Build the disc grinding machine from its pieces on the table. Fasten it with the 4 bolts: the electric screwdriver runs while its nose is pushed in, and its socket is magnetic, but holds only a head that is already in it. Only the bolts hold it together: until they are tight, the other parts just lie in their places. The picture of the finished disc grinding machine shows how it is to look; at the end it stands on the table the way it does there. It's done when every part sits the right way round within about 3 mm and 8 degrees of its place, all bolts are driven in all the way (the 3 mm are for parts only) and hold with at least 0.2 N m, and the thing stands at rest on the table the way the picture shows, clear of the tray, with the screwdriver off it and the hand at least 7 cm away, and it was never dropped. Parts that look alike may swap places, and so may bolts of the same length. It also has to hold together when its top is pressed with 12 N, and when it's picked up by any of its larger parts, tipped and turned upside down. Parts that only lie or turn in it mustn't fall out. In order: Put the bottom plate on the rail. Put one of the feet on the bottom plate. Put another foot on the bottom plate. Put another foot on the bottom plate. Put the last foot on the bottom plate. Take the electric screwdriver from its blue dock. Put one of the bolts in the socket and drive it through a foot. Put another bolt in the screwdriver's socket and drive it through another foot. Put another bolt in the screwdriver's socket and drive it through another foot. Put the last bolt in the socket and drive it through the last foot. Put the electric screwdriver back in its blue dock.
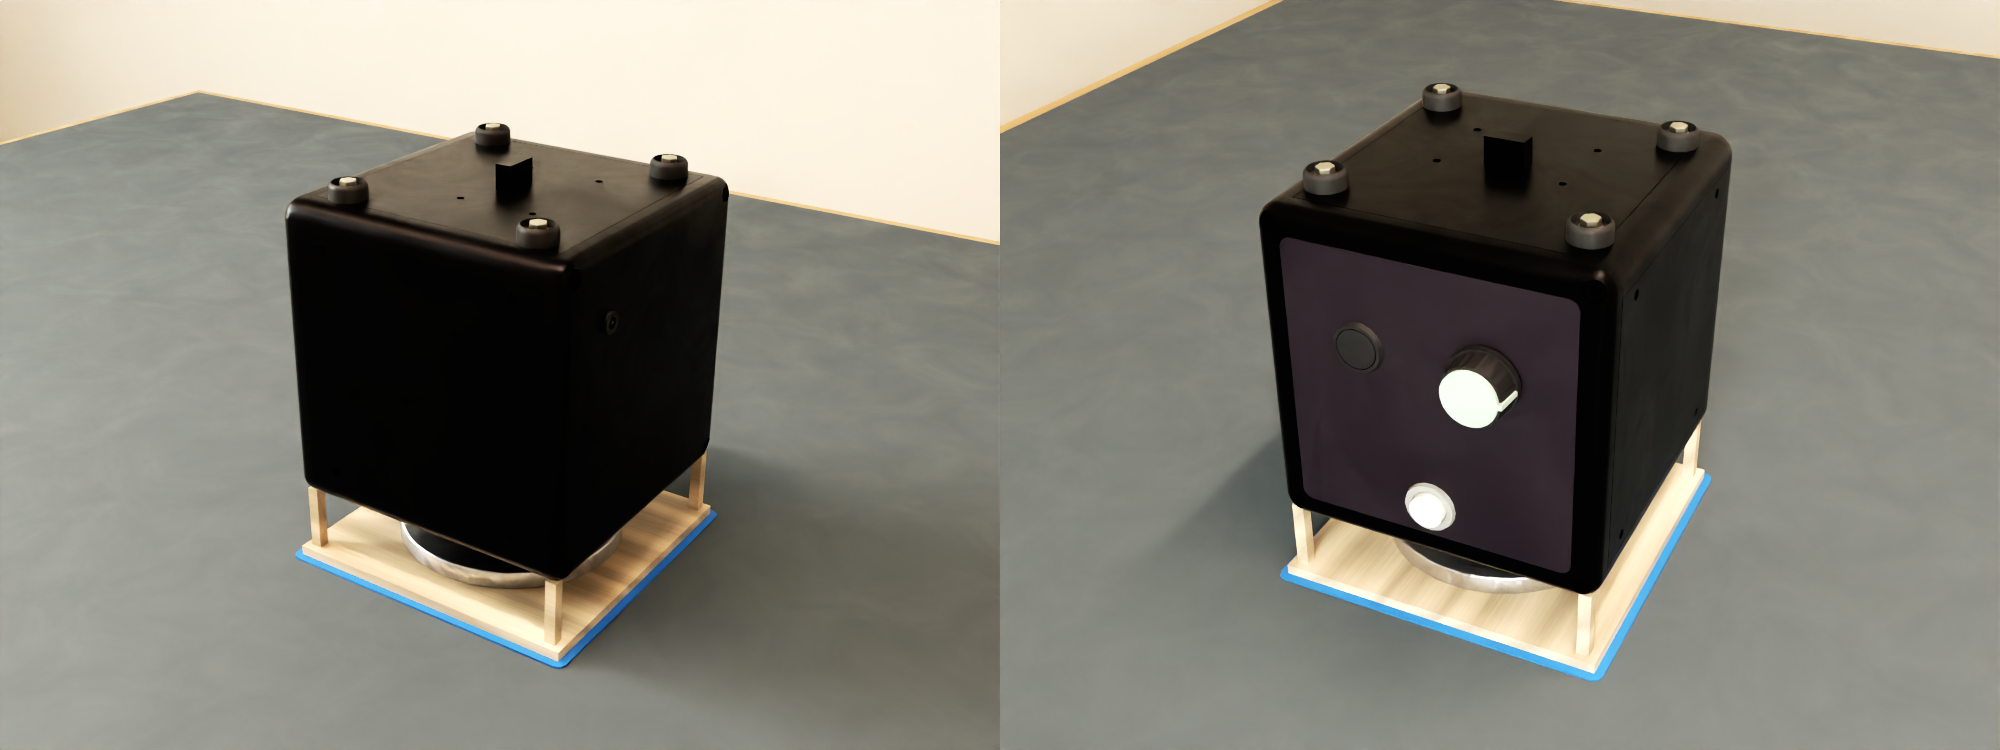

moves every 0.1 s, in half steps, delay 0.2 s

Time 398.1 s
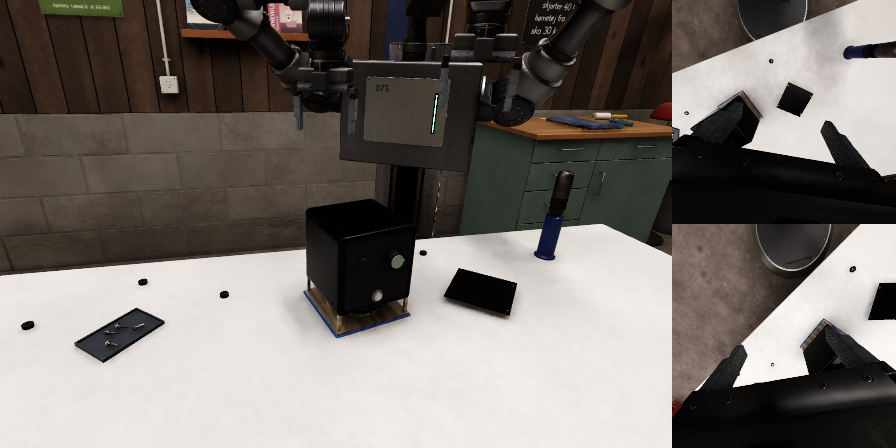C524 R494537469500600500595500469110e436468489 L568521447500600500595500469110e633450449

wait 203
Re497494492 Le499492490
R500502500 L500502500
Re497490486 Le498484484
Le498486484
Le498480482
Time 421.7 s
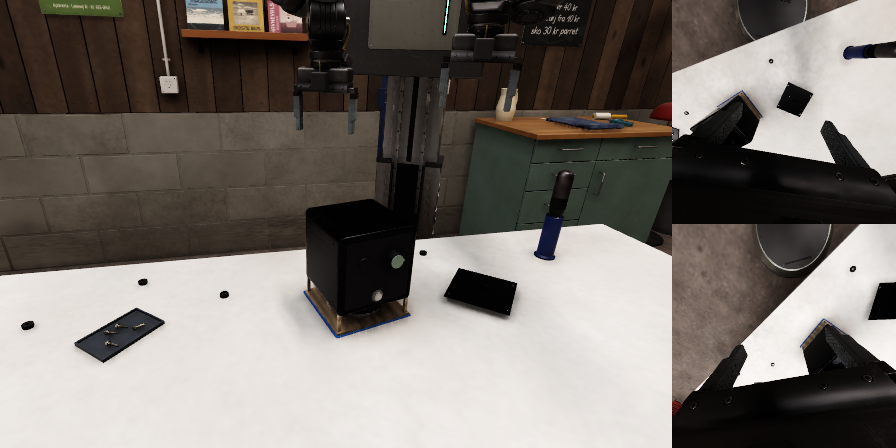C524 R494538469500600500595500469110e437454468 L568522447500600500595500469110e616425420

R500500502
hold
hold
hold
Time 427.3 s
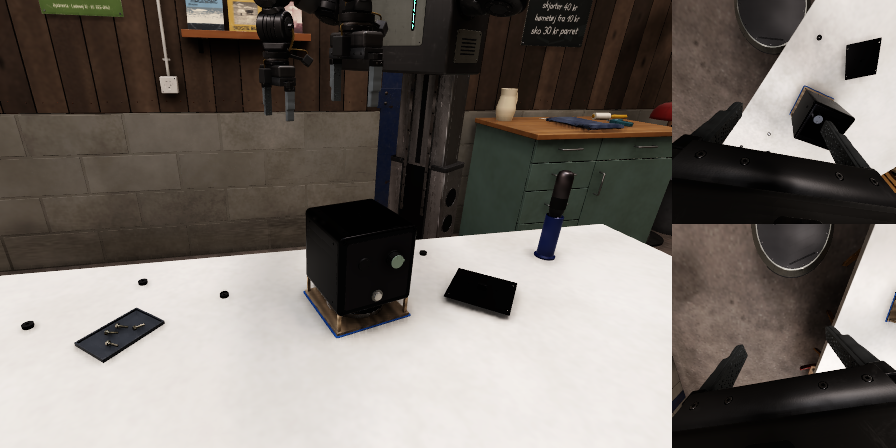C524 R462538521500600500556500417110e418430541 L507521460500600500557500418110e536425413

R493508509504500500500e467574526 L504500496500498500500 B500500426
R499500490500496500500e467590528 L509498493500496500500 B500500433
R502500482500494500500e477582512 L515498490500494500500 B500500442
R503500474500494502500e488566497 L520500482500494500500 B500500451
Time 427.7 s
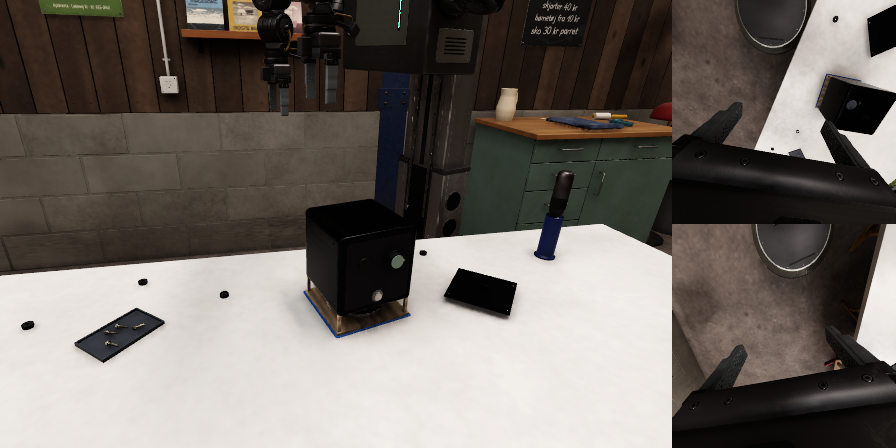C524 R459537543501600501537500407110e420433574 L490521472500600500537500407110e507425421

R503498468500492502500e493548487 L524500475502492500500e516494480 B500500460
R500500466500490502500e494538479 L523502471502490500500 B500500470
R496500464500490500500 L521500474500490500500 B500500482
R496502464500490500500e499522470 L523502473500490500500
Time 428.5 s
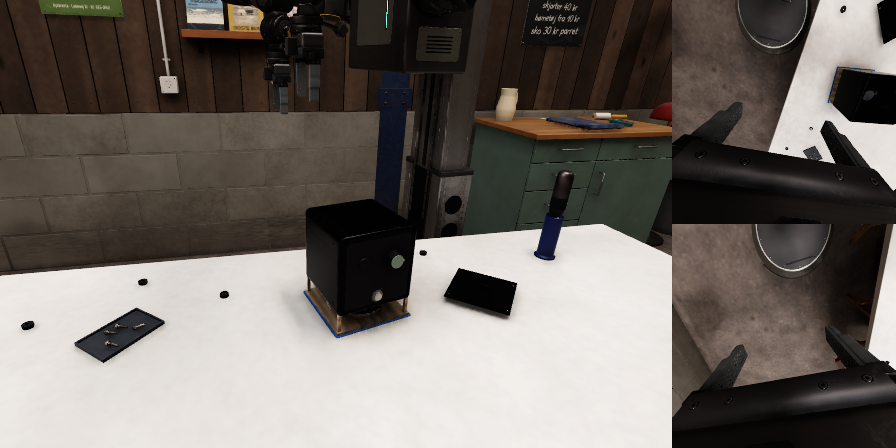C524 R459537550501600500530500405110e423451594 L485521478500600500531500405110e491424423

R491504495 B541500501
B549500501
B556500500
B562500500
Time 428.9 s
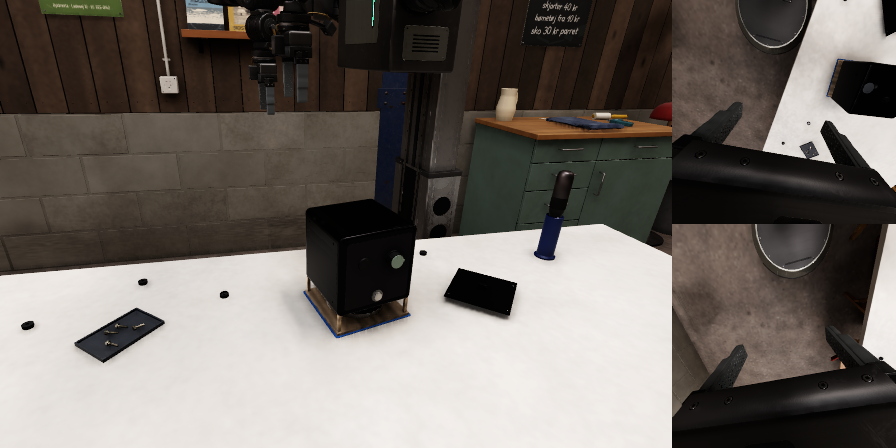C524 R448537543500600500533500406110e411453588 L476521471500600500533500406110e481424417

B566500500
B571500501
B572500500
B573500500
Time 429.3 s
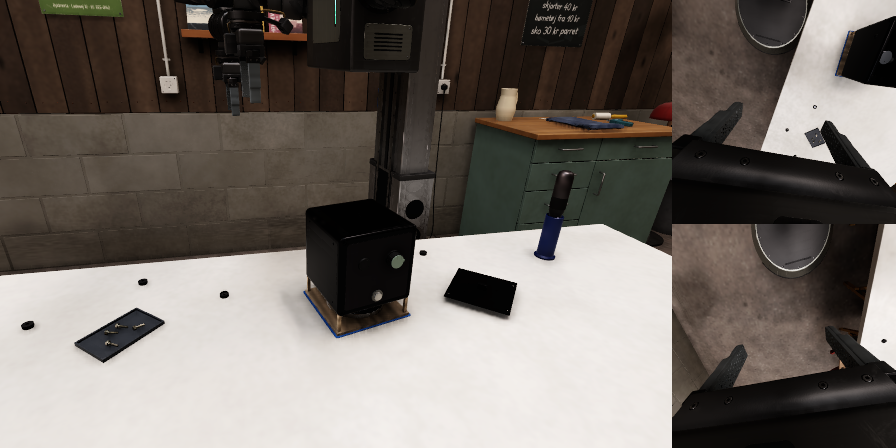C524 R425537534500600500533500406110e388453579 L452521463500600500533500406110e458424409

B573500500
B572500501
B568500501
B564500501
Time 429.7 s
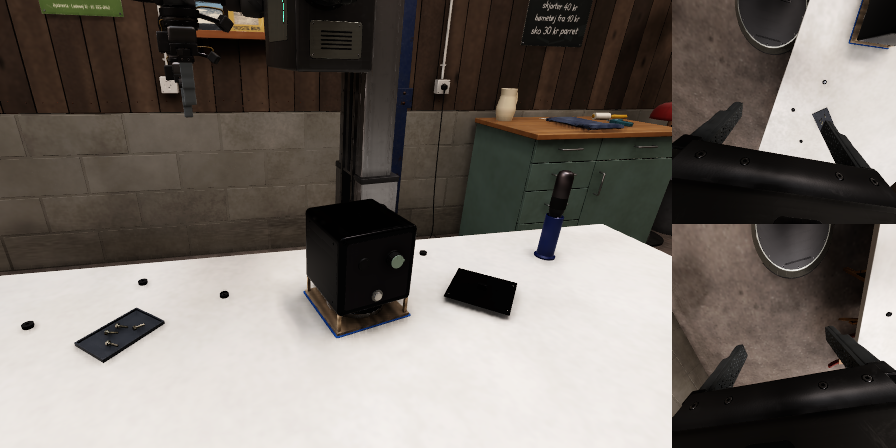C524 R396538524501600500533500406110e360453569 L424521453500600500533500406110e430424399

B558500500
B552500500
B542500500
B535500500
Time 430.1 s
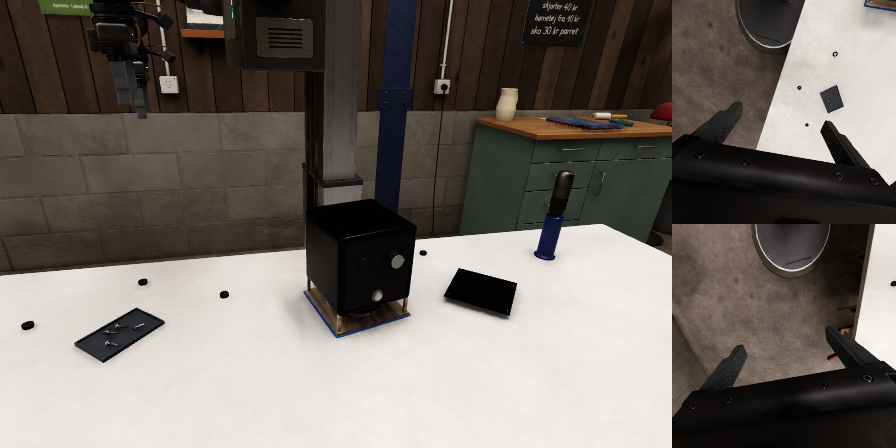C524 R371538515501600500533500406110e335453560 L399521444500600500534500406110e405424390

B526500500
B516500500
hold
R506498499 L508498499 B501500504
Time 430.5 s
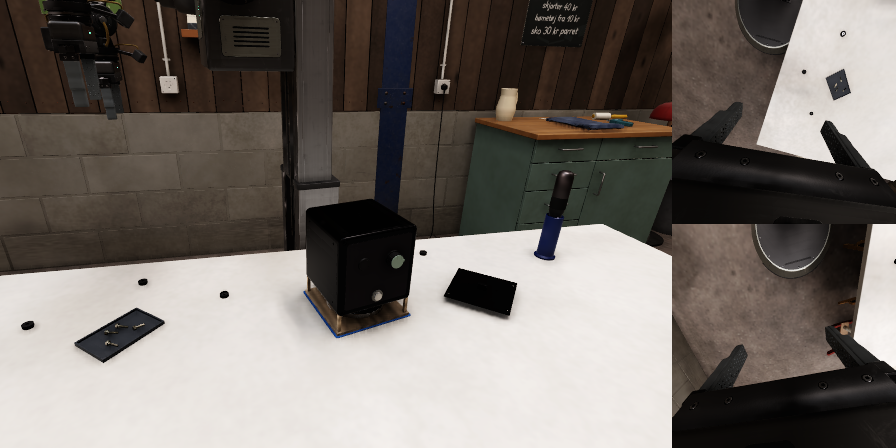C524 R356538510501600500533500406110e321453555 L384521439500600500534500406110e391424385

R506498495500498502500 L512498497500498500500 B500500510
R503498488500496502500 L513500491500496500500 B500500518
R498500478500494500500 L512502485500494500500e515492492 B500500524
R497500474500492500500 L514502480500494500500e532392555 B500500531
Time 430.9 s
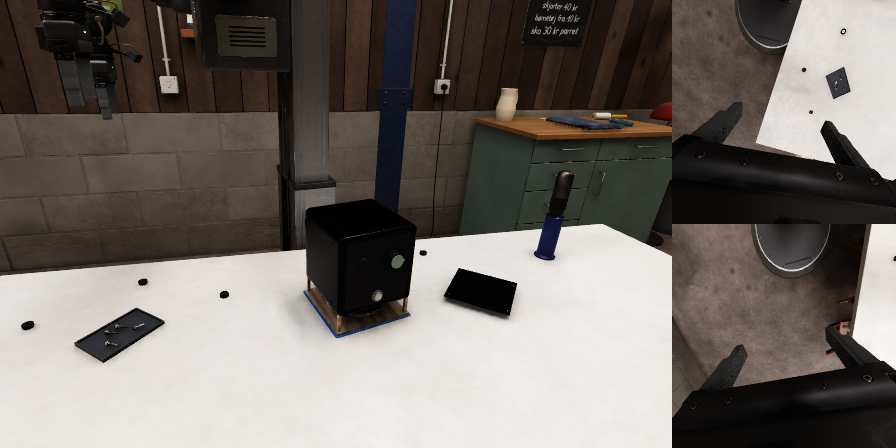C524 R355537508500600500535500406110e319453552 L385521438500600500535500406110e391424383

R501500476500492500500 L500486480491502507500e540294667 B500500537
R504498479500492500500 L486462485479514510500e528308690 B500500544
R509500487500494500500 L439432496430570521500e493356818 B500500550
R504500483500494500500 L438452506439574516500 B499500556
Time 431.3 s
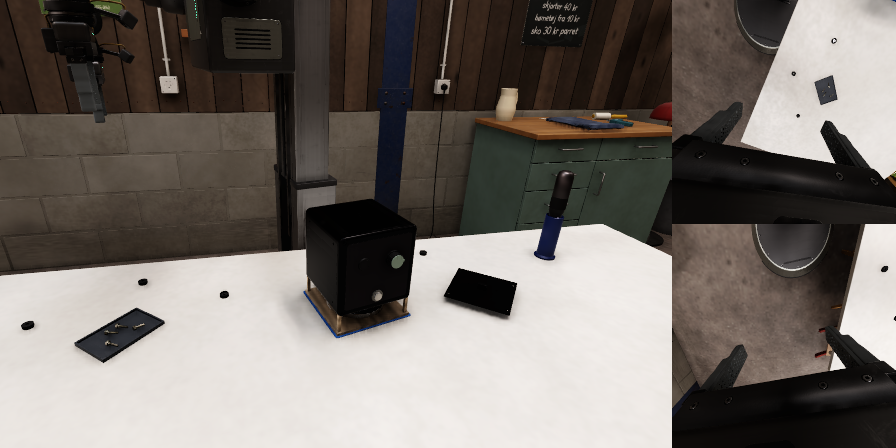C524 R355538495500600501547500412110e316453538 L392522429500600499544499410110e405407389

R502500478500494500500 L448476499459558510500 B499500561
R502500478500494500500 L472494497490530505500 B500500566
R507500473500494500500 L485500490500516504500e502498498 B501500571
R511500475 L491502489500514504500 B500500574
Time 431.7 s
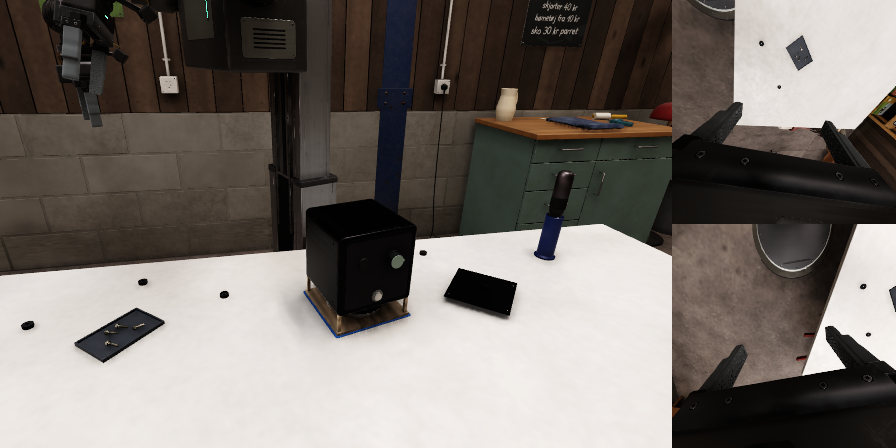C524 R360538479500600500563500422110e315454513 L396513420488594468526472408110e416389423

R510500485500496500500 L492498499498512504500 B500500579
R508498495498496500500 L493496507498508502500 B500500581
R506498497498496500500 L491496507498506502500 B500500584
R505500491500496500500 L492498501498506502500 B500500587
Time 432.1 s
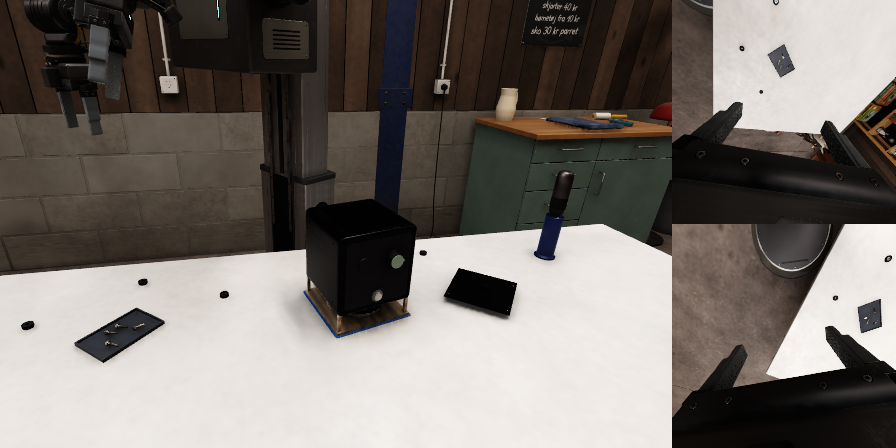C524 R370538455500600501580500440110e318454481 L413513408489594467537473411110e435389417

R509500487 L496500496 B500500589
R509500489 B500500590
R508498495500498500500 L500500500500502500500 B500500592
R504498502 B500500591
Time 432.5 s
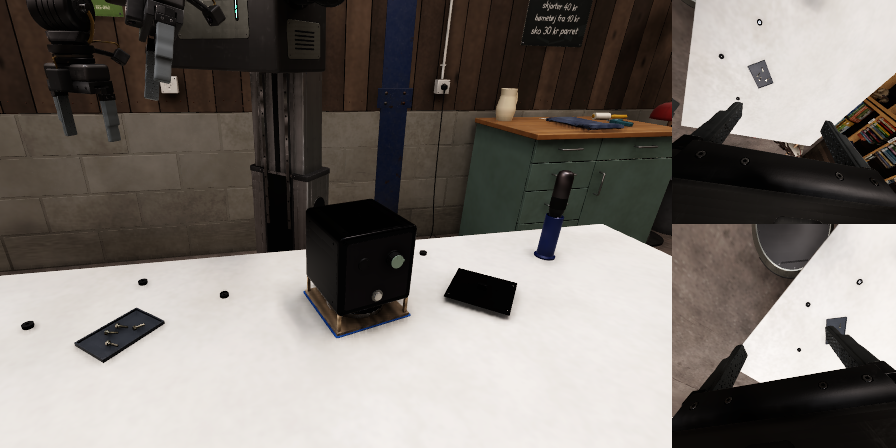C524 R386538436500600501593500464110e330454448 L436513402495593464554472421110e457389415

B500500590
R498500502 B500500589
B500500587
R496500500 B500500586
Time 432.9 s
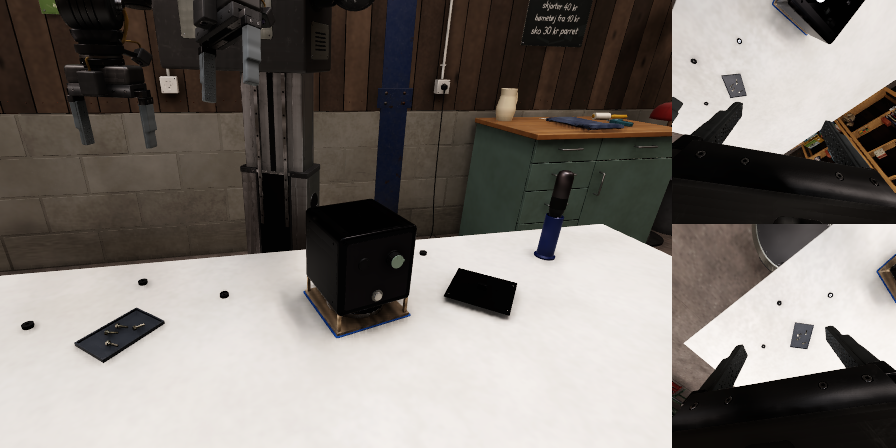C524 R407537421500600501599500490110e350454418 L464513401504593464572472437110e480389419

R494500503500502500500 L504500502500498500500 B500500582
R490500505498504500500 L502500504500496500500 B500500579
R488500505 L503500506500496500500 B500500576
R488500505500504500500 L503500508502494500500 B500500570
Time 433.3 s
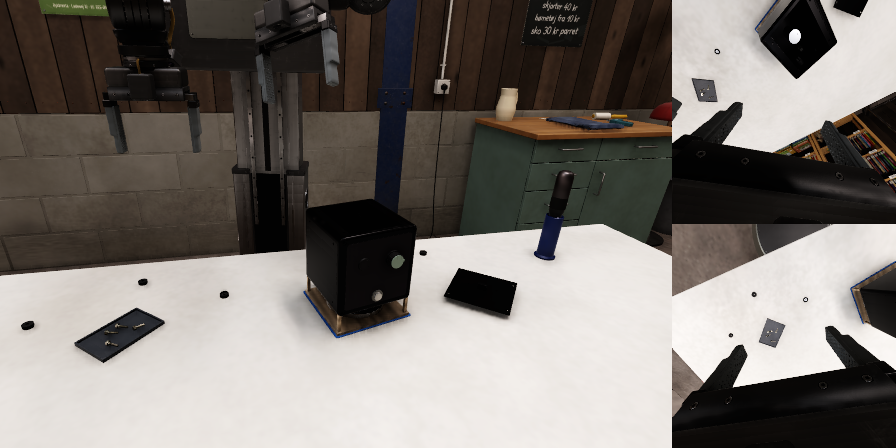C524 R429538412500600501599500514110e373454396 L489513407513593466586472456110e501389429

R486498503500504500500 L505500508504492500500 B500500565
R484500502500504500500 L503502508504490500500 B500500561
R482500500500504500500 L505502510502488500500 B500500556
R482500500500506500500 L505502514502486500500 B500500550
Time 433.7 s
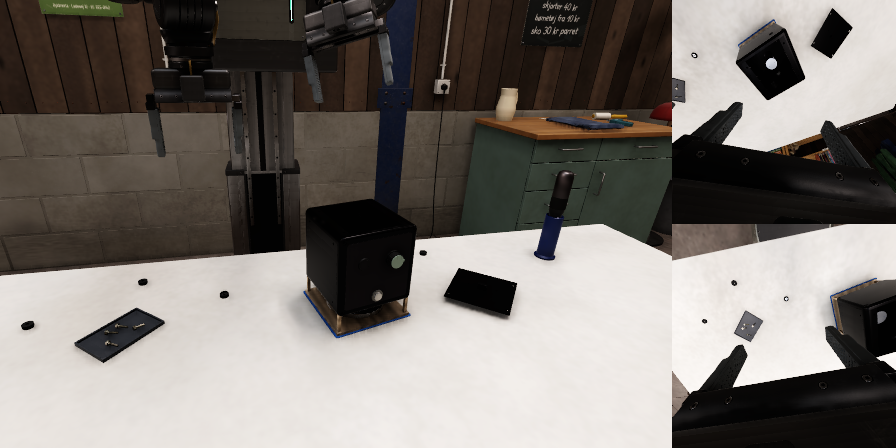C524 R446538410500600500595500531110e396454383 L509513418521594472594473478110e516389441

R480500502500506500500 L506500517504482500500 B500500545
R480500502500506500500 L504502520506480501500 B500500538
R478500500500506500500 L509536567526424552500e703550501 B500500531
R477500496500506500500 L505534546516436553500 B500500524
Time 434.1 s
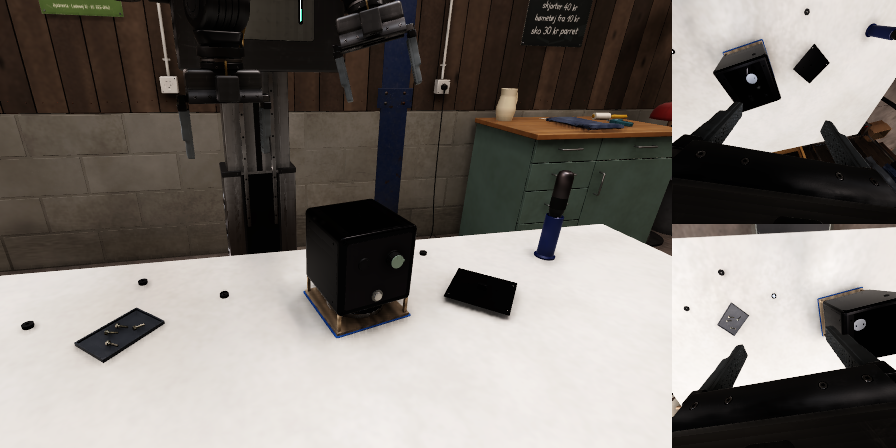C524 R457538410500600500591500542110e412454375 L523513430527594479596473501110e524389451

R481500496500506500500 L500556554522438558500e740608503 B500500517
R486500499500506502500 L494538523513476531500e662616491 B500500510
R476500499500508500500 L483520506509494513500e615614482
R472500497500506500500 L478496480500506498500e552578478
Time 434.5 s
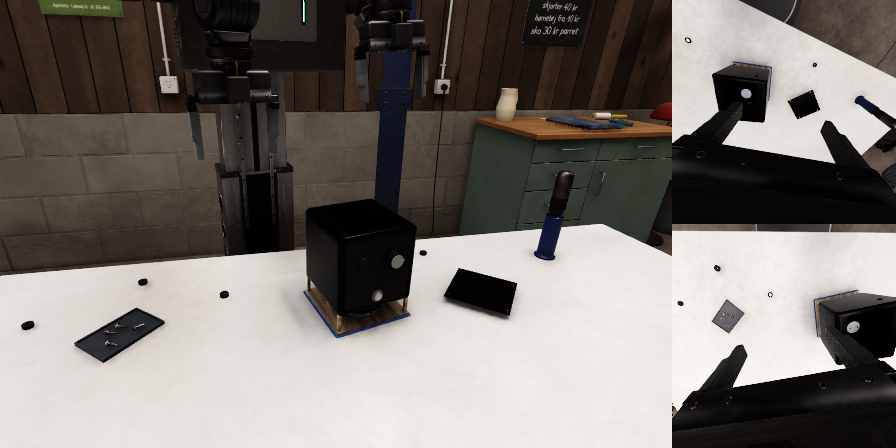C524 R460538410500600500589500545110e417454372 L528519443505600496592497539110e558398458

R470500497500506498500 L476496484500506498500e532562479
R482500500 L485498490500504498500e520546484
R496500502 Le529564485
hold
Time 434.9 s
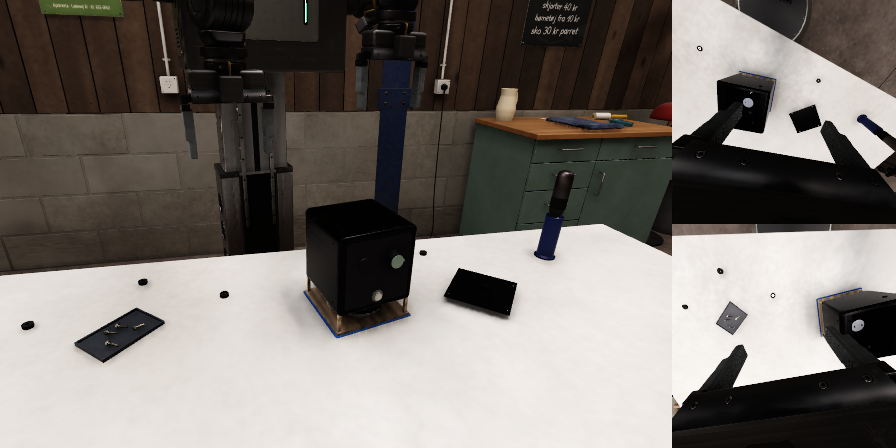C524 R456538410500600500591500541110e415454371 L525521444499600500591500542110e575416456

hold
hold
hold
hold
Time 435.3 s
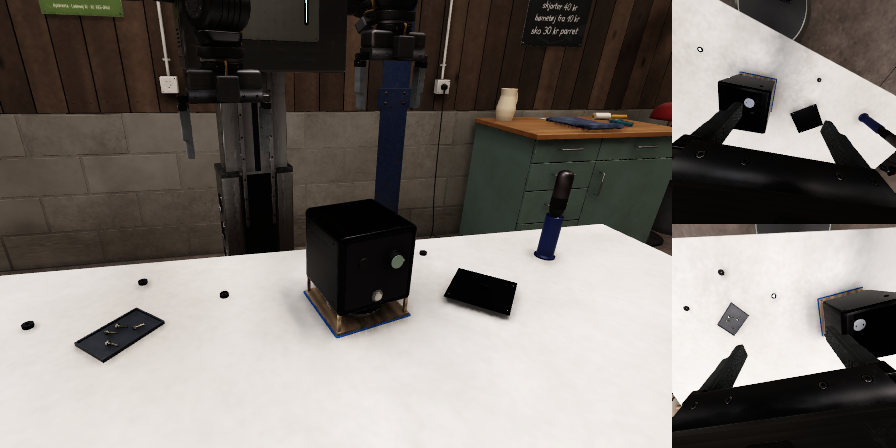C524 R457538410500600500591500541110e414454371 L526522443499600500591500541110e579424454

hold
hold
hold
hold
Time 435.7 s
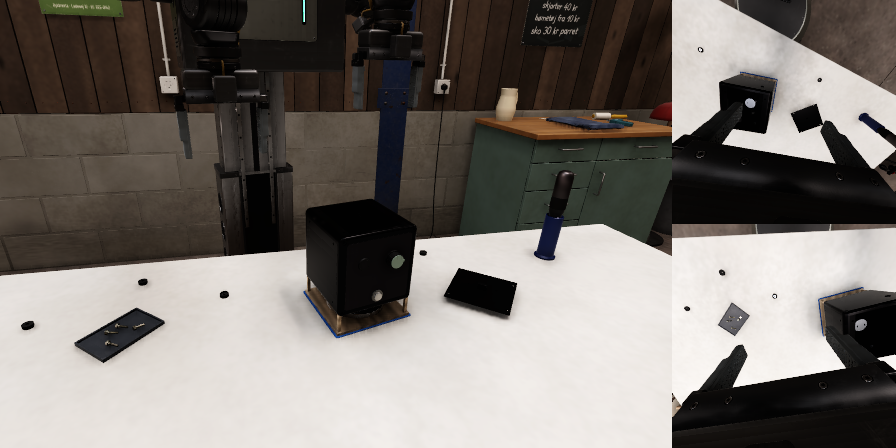C524 R455538410500600500591500541110e414454371 L525521443500600500591500541110e578424454

hold
hold
hold
hold
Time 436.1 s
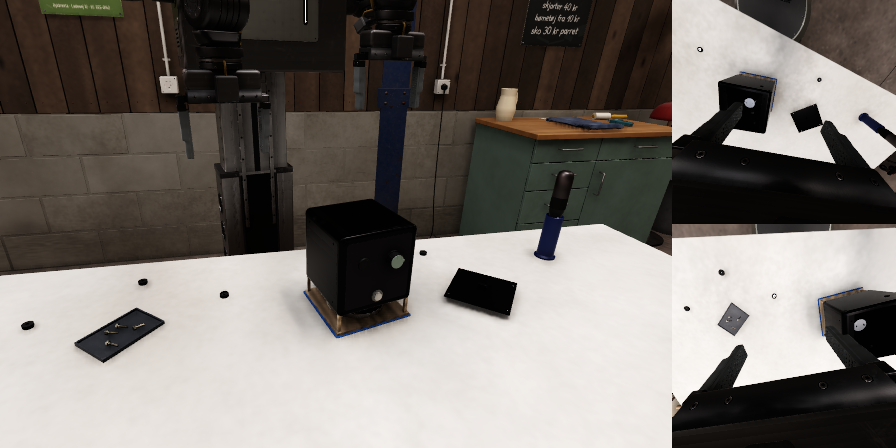C524 R456538410500600500591500541110e414454371 L525521443500600500591500541110e578424454

hold
hold
hold
hold
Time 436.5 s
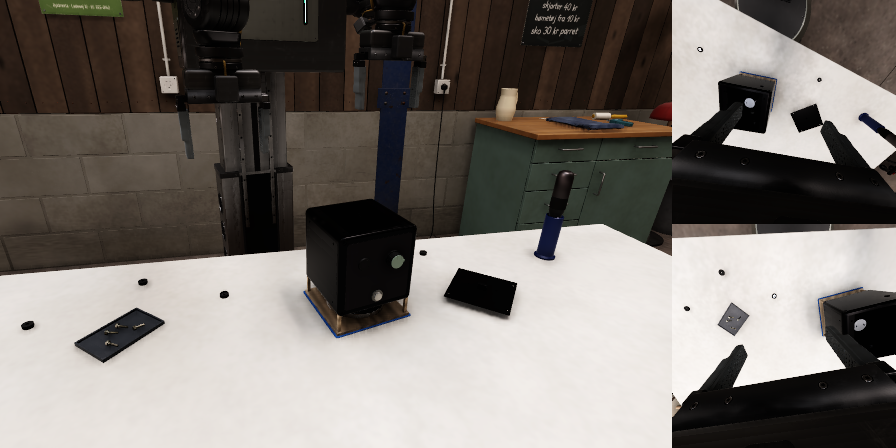C524 R456538410500600500591500541110e414454371 L525521443500600500591500541110e578424454

hold
hold
hold
hold
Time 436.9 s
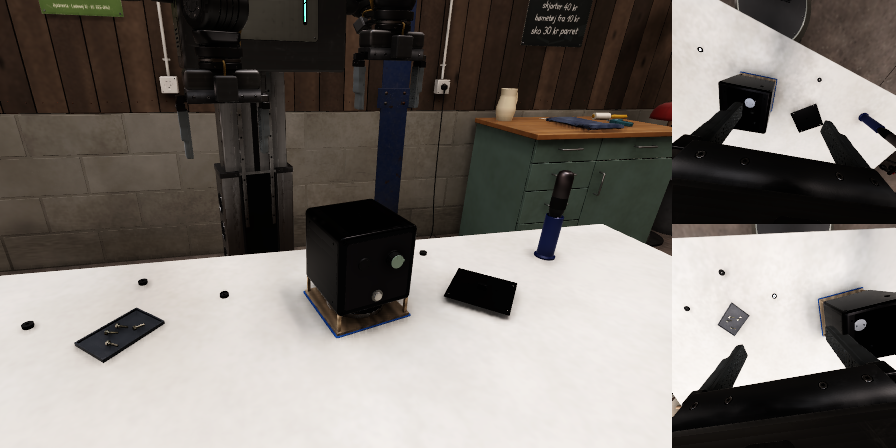C524 R456538410500600500591500541110e414454371 L525521443500600500591500541110e578424454

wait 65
R500500500500500500460 L500500500500498500460
R498496498500508496460e488486499 L504496498500492500460
R495492494501518492460e472470499 L508492497500482500460
R487502487506540483460e433480495 L514496495500454500465
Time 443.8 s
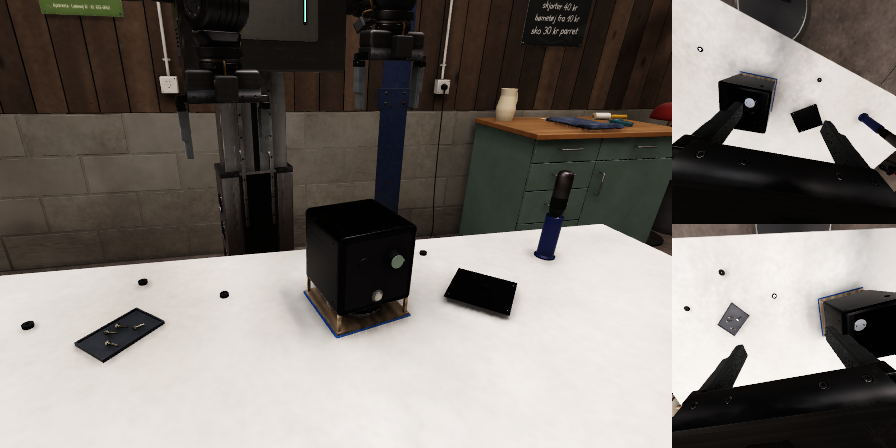C524 R456538410500600500591500541103e414454371 L525521443500600500591500542102e578424454

R476522482511562475460 L519504492500426500500
R458550482517576470464 L529522487500406500500
R442570486521576470500 L534532482500402500500
R433582495525570471500 L544544479500400500500e530538513
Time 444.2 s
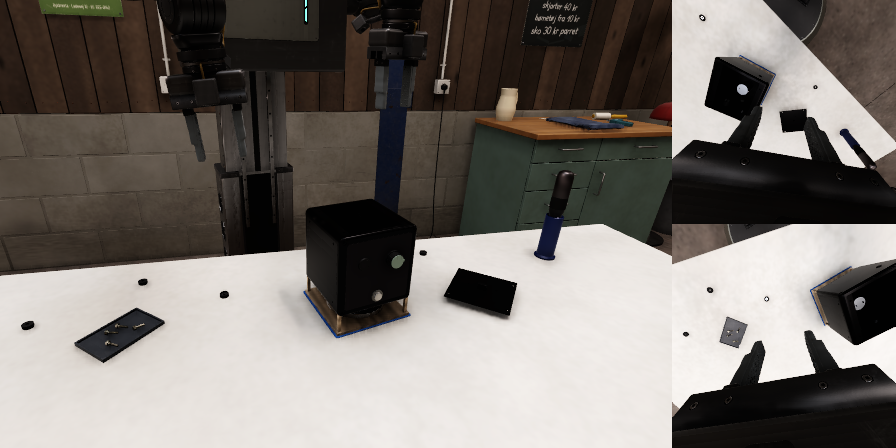C524 R453540408513599503599487511048e403452370 L528521442500600500571500571060e580424456

R430586503525564473500 L550552479500400500500
R429584514524556477500e322586581 L558562478500398500500
R426584520524552479500 L562570475498398498500
R428582526524548481500 L564576473498400498500
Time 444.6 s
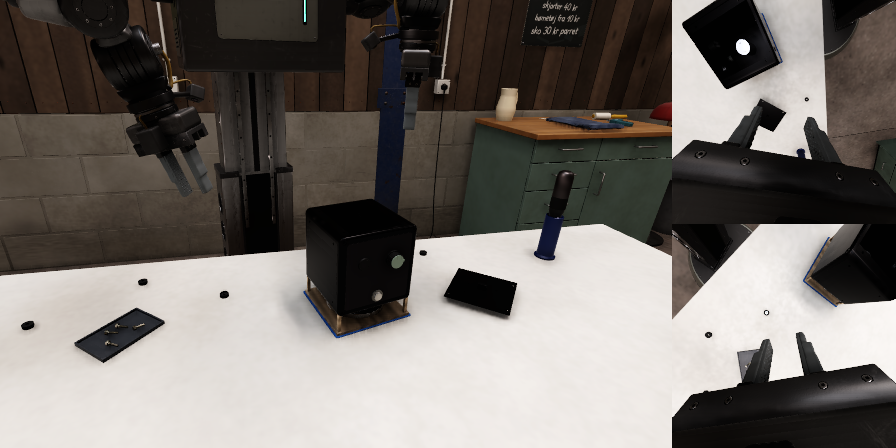C524 R440556407533594508588472463034e368472375 L537530438499600500511500599060e586431458

R425584530526546483500 L566582473500400498500
R427578532526544483500 L563582471500402500500e526564517
R425578536528542483500 L563584471498404500500
R424578540532542481500 L565588471498404498500
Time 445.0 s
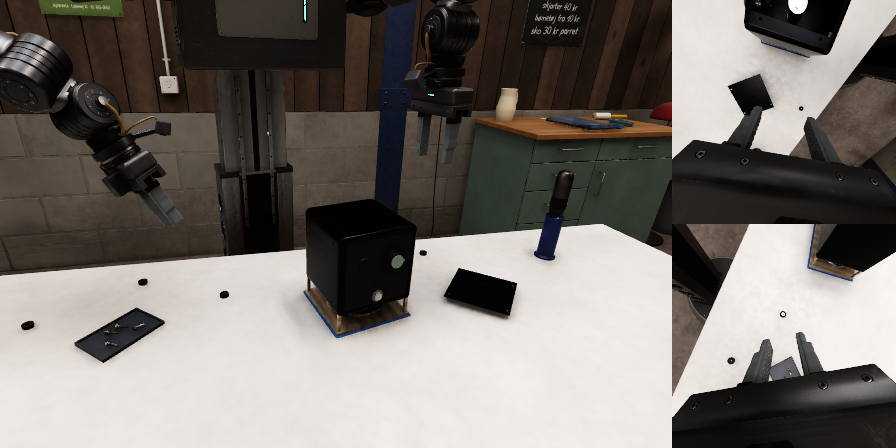C524 R426571412546588511568472432034e340483394 L549545433500600501446499584060e593444461

R426574542534542480500e458506555 L566586473498404498500
R430576544538546480500 L564588473498402500500
R436574541542548481500 L562586473498400500500
R451564531535536484500 L558584474498398500500e500564504
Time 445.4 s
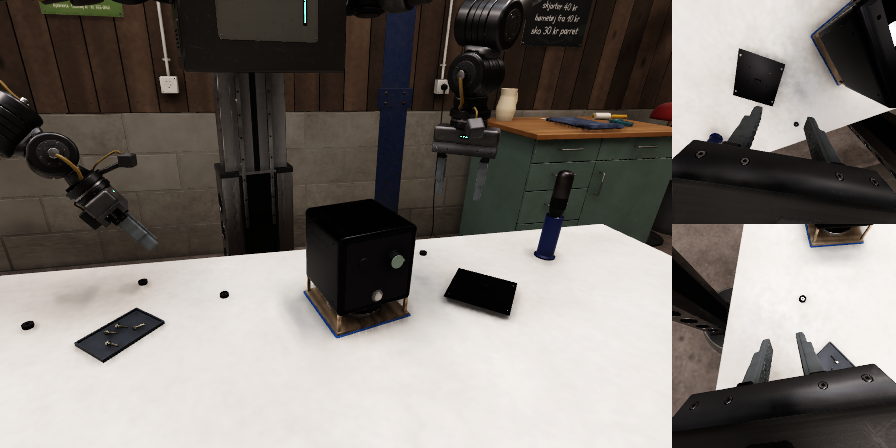C524 R412586419560579514542483411034e327486408 L562562427500600500406500534060e597457463

R472546519521520490500 L552582476500400498500
R489526509508508495500 L548578477498400500500
L540572480498400500500
L534564482498402500500
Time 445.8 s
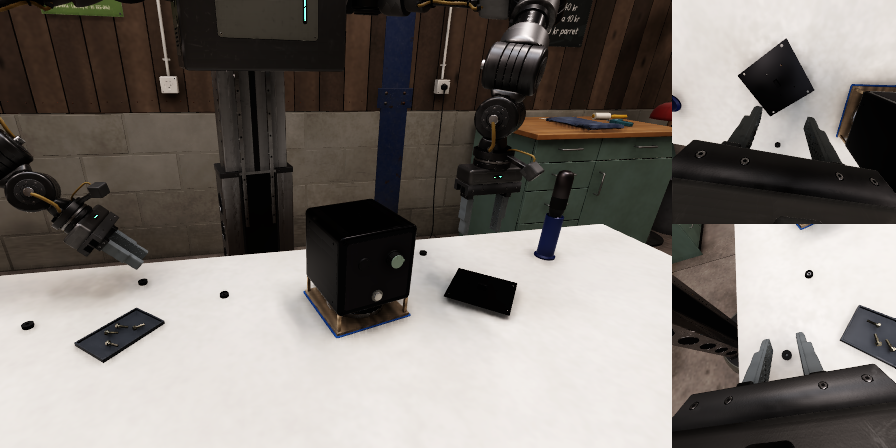C524 R403597425569571515522500402034e326491412 L573578423500600501405501468060e597470464

L525554485500410498500
L517544490500436498500
L509534493498464498500
L504520498498488500500
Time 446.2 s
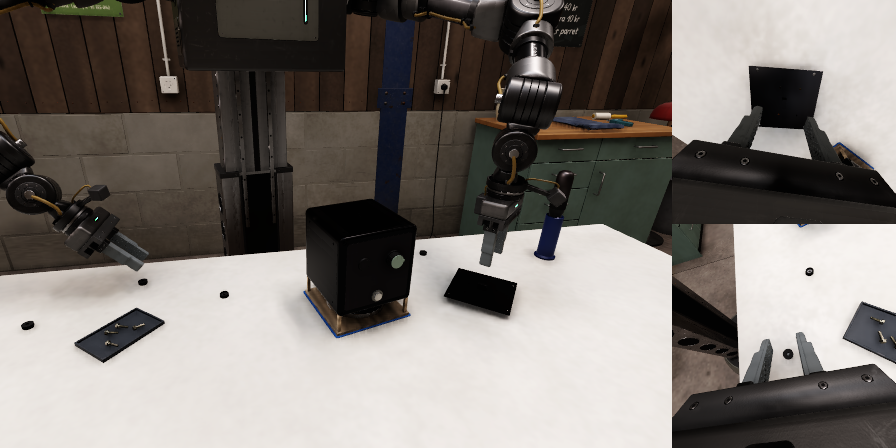C524 R403598425569571515521500402034e326492412 L579591419500600501443501418060e595482465

L502508500
hold
L500500500
hold
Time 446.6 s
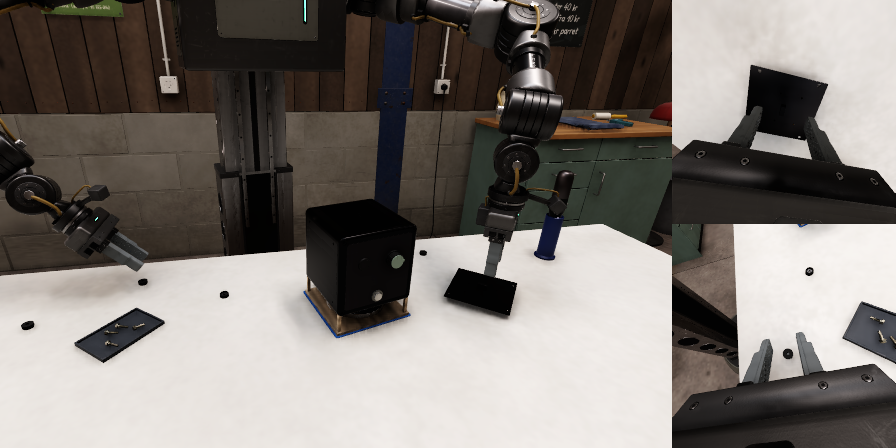C524 R403598425569571515521500402034e326492412 L580594419500600500451500413060e594486465

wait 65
R500502500 L500502500500500500466
R498510500 L496512502
R498520502 L492526505
R498532502 L489540509
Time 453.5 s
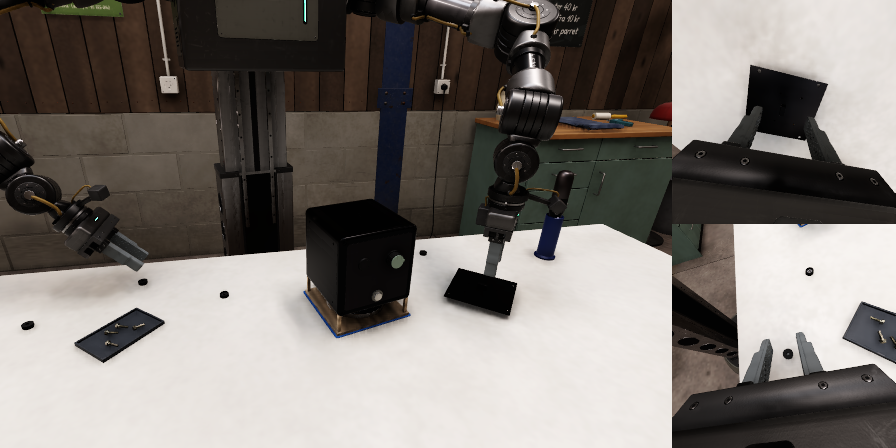C524 R403598425569571515521500402034e326492412 L580594419500600500451500413060e594486465

R496540502 L489546509
R498536500 L493544507
R498528502 L498534502
R500520498 L498526500
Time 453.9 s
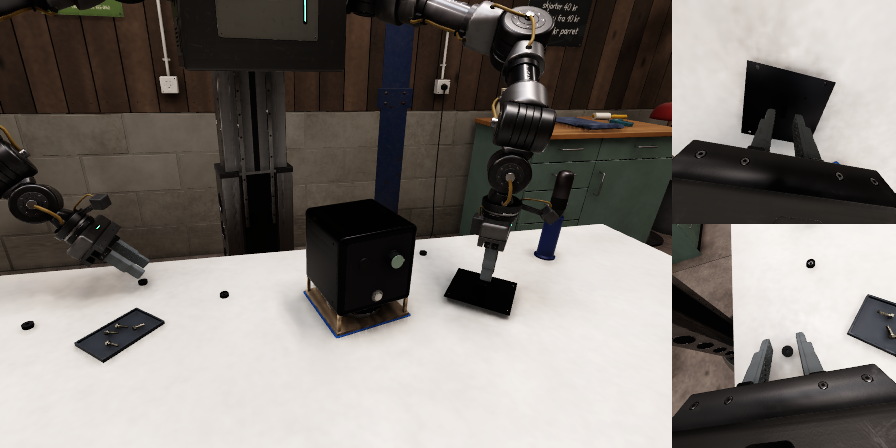C524 R402604425569571515521500402034e328496412 L578601420500600500451500413026e592491465

R500518500 L498520500
R500510500 L500512500
hold
R500500500 L500500500
